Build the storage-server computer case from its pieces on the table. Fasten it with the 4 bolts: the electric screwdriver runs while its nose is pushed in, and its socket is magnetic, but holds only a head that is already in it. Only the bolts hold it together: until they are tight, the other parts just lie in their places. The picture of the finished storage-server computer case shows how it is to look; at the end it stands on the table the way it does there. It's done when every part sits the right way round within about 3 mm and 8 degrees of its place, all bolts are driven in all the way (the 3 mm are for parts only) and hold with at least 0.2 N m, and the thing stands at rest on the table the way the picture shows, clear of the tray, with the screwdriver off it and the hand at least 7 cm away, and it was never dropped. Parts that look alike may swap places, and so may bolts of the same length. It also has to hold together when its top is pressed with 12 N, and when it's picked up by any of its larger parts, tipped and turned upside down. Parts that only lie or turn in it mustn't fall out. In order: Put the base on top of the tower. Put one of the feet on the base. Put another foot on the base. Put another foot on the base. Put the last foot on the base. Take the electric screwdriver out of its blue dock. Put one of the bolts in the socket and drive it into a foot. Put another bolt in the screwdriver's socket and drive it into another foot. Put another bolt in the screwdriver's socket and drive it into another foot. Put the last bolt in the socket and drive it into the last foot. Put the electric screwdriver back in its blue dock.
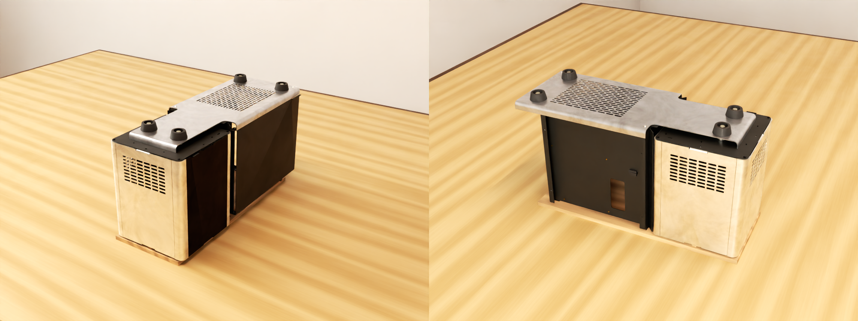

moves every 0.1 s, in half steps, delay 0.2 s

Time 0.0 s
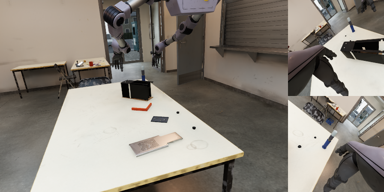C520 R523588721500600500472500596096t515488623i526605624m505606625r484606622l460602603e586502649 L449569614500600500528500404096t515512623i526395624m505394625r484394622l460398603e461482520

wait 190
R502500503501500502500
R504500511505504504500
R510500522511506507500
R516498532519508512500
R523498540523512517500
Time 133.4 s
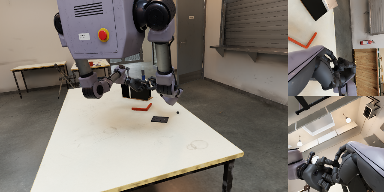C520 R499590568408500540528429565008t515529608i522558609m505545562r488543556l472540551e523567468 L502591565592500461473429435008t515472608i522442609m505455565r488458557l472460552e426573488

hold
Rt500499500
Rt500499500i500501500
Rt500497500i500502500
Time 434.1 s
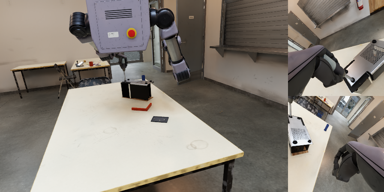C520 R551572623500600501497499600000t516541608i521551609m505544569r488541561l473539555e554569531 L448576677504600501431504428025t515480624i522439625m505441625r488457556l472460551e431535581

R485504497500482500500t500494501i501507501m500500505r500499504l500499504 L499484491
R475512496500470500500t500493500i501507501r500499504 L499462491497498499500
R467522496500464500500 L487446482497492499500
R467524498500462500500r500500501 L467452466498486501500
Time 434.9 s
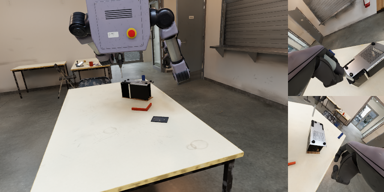C520 R542578622500600500460500592002t516534608i522558609m505544574r489540566l473538559e553569530 L440565667504600501439503421025t515480624i522438625m505441625r488457556l472460551e431542575

R465528499501462502500 L438492444498476501500
R469530495498462501500 L439494443497478502500
R469530495498462501500 L438492444497478502500
R469528495500462500500 L433492444498476501500
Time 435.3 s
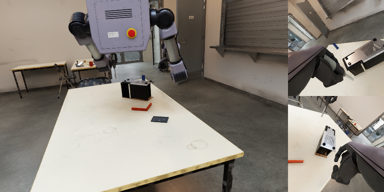C520 R534584622500600501436499577002t516534608i522558609m505544574r489540566l473538559e550570532 L427564655503600501453503412025t515480624i522439625m505441625r488457556l472460551e427553566

R467528496500462500500 L433494444498476501500
R466530497500460500500 L438494444498478501500
R467530498500462500500 L443494445498478501500
R467528498500462500500 L441494442499478503500
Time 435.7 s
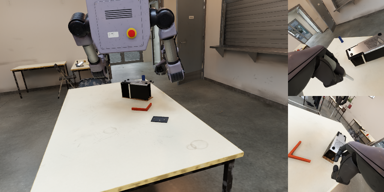C520 R529590621500600500419500559002t516534608i522558609m505544574r489540566l473538559e546570534 L415563644503600501467502405025t515480624i522439625m505441625r488457556l472460551e420560558

R466528497500462500500 L441494437497478502500
R467528498500462500500 L441494437498478501500
R467528498500462500500 L440492440498478501500
R466528497500462500500 L438490441498478501500
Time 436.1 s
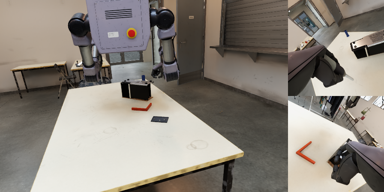C520 R522596620500600500406500534002t516534608i522558609m505544574r489540566l473538559e539570539 L403562632501600501483501401025t515480624i522439625m505441625r488457556l472460551e409565549

R468524497500466500500 L444490451498480501500
R478518499500476500500 L459494466498486501500
R489510502500486500500 L477498481498492501500
hold
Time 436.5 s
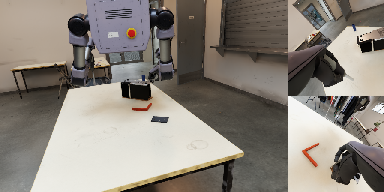C520 R514602620499600500400499505002t516534608i522558609m505544574r489540566l473538559e531569544 L389560619500600500500500400025t515480624i522439625m505441625r488457556l472460551e392567537

L497498499
hold
hold
hold
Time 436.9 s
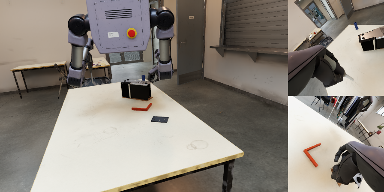C520 R513603620499600500400499501002t516534608i522558609m505544574r489540566l473538559e530568545 L387560617500600500503500400025t515480624i522438625m505441625r488457556l472460551e387566534

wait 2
B499500500
Lm500518491 B493499502
B482498506
B470497510
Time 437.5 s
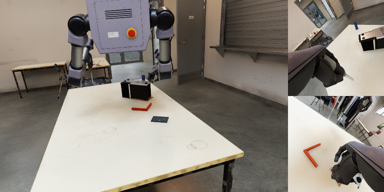C520 R513603620499600500400499501002t516534608i522558609m505544574r489540566l473538559e530568545 L387560617500600500503500400025t515480624i522438625m505441625r488457556l472460551e387566534

B459497514
B450496517
B442494519
Lt505458483 B437493521
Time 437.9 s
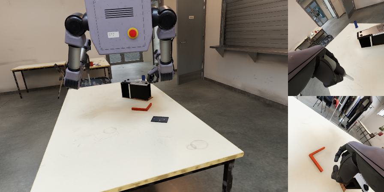C520 R511603607499600500400499497002t516534608i522558609m505544574r489540566l473538559e530568535 L385560601500600500506500400025t516480624i522439625m505441625r488457556l472460551e388566520

B434493522
B433494523
B434494522
B440494520
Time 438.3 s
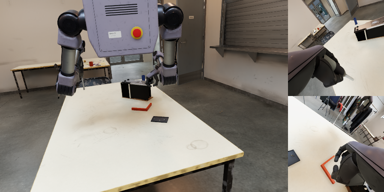C520 R508603583499600500400499491002t516534608i522558609m505544574r489540566l473538559e531568513 L383560568500600500512500401025t515480624i522439625m505441625r488457556l472460551e390566489

B447494518
B455495515
B465497512
Lt504458483 B476498508
